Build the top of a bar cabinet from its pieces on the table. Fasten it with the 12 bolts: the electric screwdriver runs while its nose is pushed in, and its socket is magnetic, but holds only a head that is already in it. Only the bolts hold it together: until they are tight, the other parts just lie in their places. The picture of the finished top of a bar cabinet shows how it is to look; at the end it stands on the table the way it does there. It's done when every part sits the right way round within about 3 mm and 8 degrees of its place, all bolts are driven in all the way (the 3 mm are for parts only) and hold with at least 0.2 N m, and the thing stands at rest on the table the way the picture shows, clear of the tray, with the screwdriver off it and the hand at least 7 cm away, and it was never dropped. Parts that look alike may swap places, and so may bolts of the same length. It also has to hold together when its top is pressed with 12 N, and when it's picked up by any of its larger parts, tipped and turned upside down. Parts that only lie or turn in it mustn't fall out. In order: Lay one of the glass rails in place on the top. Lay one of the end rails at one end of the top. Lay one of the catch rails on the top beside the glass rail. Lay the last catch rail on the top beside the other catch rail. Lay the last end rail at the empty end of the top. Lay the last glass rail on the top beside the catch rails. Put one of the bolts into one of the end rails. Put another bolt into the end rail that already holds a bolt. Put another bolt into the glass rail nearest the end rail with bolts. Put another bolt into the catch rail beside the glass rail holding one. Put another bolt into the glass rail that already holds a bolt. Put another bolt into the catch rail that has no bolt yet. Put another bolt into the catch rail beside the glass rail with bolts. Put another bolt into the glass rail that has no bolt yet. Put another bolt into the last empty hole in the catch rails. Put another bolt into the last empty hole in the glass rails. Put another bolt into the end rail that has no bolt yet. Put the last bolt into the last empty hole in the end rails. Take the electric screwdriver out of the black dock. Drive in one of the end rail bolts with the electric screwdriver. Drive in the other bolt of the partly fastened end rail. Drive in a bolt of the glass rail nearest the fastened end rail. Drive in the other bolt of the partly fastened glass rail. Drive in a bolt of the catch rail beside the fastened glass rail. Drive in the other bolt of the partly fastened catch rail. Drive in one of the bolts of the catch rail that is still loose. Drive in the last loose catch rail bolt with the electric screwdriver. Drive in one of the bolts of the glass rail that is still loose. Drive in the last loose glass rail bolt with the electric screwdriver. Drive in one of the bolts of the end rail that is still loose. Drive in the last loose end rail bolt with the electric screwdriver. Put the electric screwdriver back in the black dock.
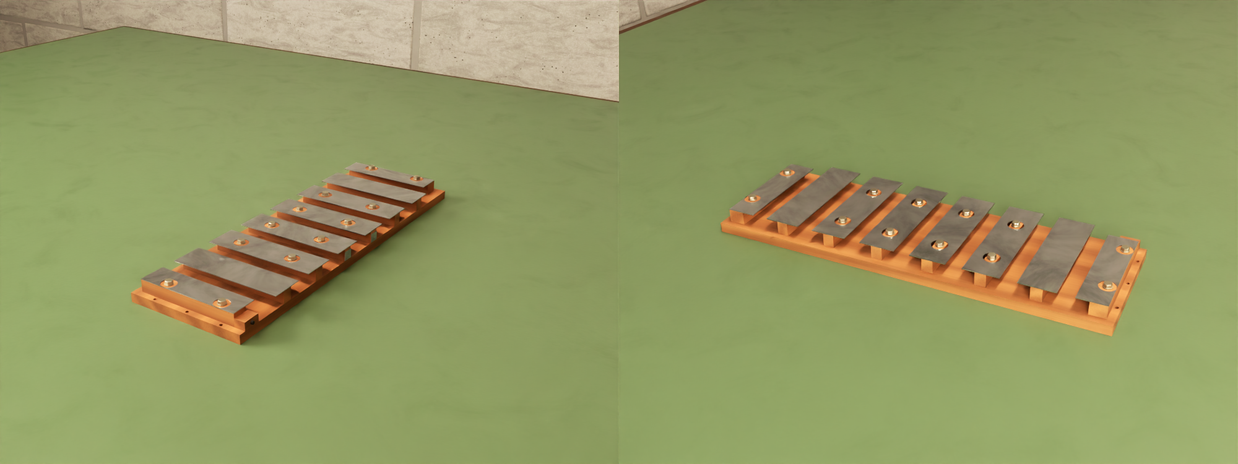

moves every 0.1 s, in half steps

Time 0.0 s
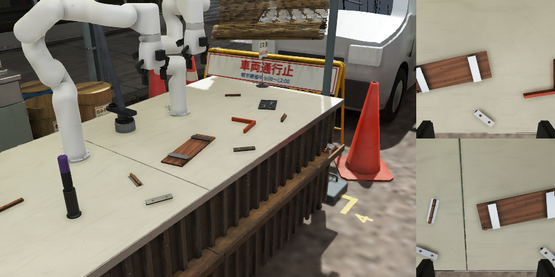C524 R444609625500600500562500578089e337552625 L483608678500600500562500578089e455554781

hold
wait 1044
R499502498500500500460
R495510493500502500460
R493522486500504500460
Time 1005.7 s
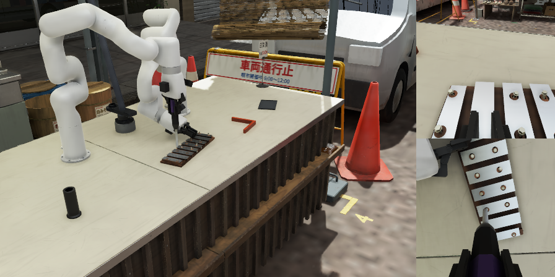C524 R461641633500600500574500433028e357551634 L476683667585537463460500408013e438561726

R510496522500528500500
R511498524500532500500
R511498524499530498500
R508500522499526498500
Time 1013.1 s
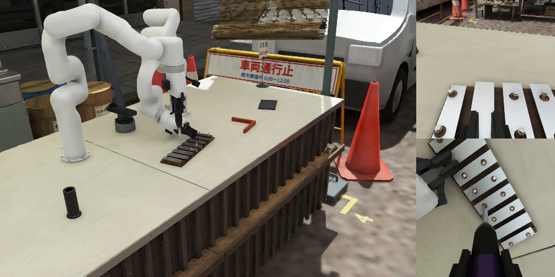C524 R463642639500600500551499414028e360552634 L476683667585537463460500408013e438561726

R504500502
R508504504
R507508507
hold
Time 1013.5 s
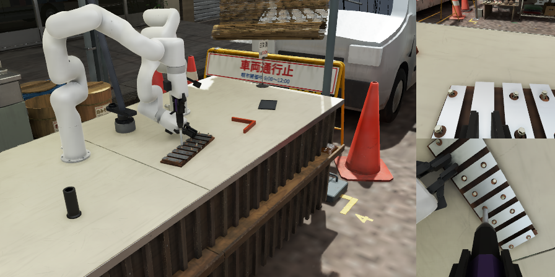C524 R465644640500600500551499414028e362552634 L476683667585537463460500408013e438561726

R499502503
R498502501
hold
R497500502
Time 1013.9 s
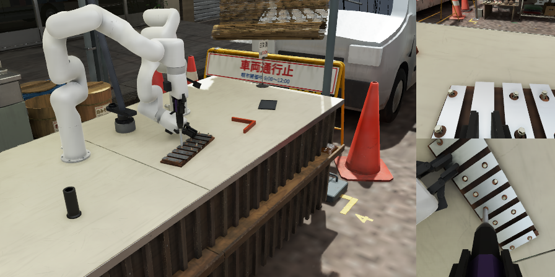C524 R464644640500600500551499414028e362552634 L476683667585537463460500408013e438561726

R497500502
R497500502
hold
R500498500
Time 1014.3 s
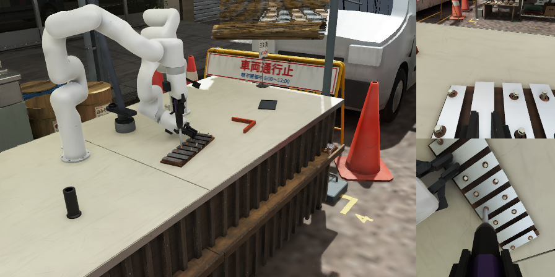C524 R464644641501600499551499414028e361552634 L476683667585537463460500408013e438561726

R503498498
R505500497501500502500
R505500497
hold
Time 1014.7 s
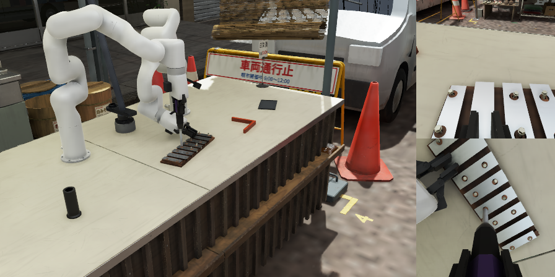C524 R465645640500600500551500414028e362552633 L476683667585537463460500408013e438561726

hold
R501500502
hold
R498500501
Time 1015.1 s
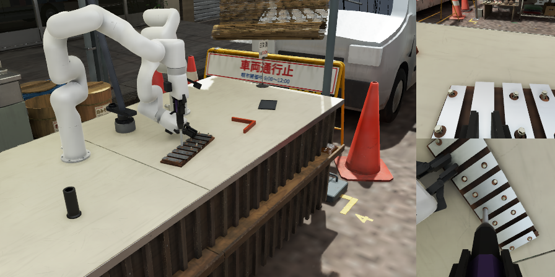C524 R465645640500600500551500414028e363552633 L476683667585537463460500408013e438561726

R498500501
hold
hold
hold
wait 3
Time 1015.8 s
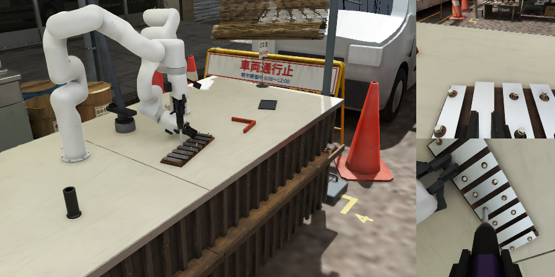C524 R464645640500600499551499414028e362552634 L476683667585537463460500408013e438561726

hold
hold
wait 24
R500502500
R500506500
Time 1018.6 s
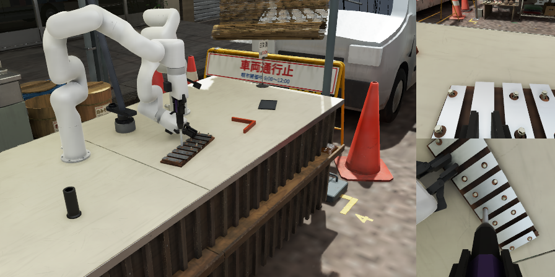C524 R465645640500600499551499414028e362552634 L476683667585537463460500408013e438561726

R500510500
hold
R498510501
R498512501
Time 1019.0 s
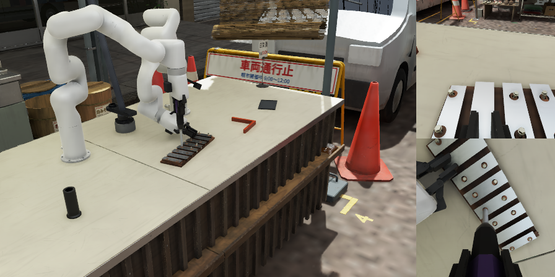C524 R465645640500600499551499414028e363552633 L476683667585537463460500408013e438561726

hold
hold
R498512501
hold
